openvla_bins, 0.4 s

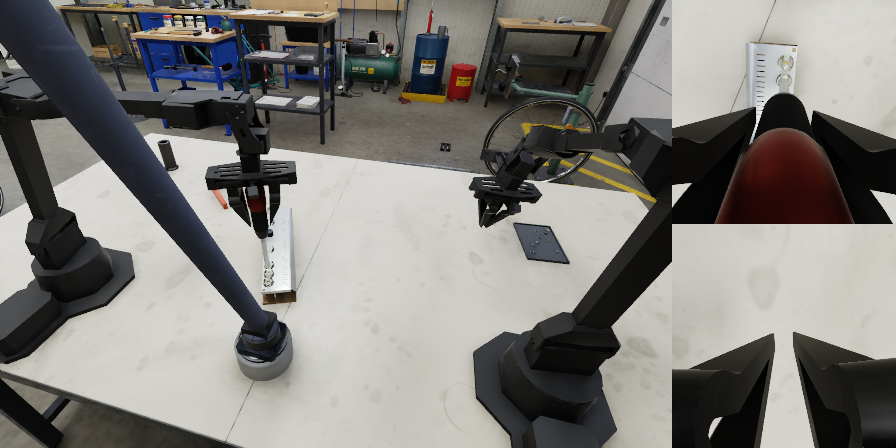R 341 -5 781, -20 71 68, -97 -6 -22, 11. L -143 -10 637, 0 80 60, -99 9 -11, 34. Camera 571, 1 -80 -60

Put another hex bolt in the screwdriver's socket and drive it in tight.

192 142 142 127 103 77 44 128 128 128 128 128 128 91
